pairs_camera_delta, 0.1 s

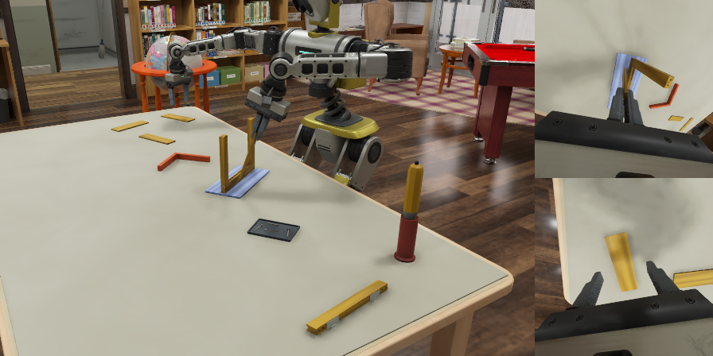R -379 -335 2150, 0 92 38, -54 32 -78, 76. L -29 -121 1388, -32 81 49, -86 -46 20, 5. Base. Camera 613, 0 -92 -39

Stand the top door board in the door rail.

R: position x=+0 y=+1 z=+0 | L: position x=-7 y=+1 z=+5 rotation rx=+0.5 ry=+0.2 rz=-0.4 grip=-5 | base forward=+0 left=+0 turn_left=+0.0
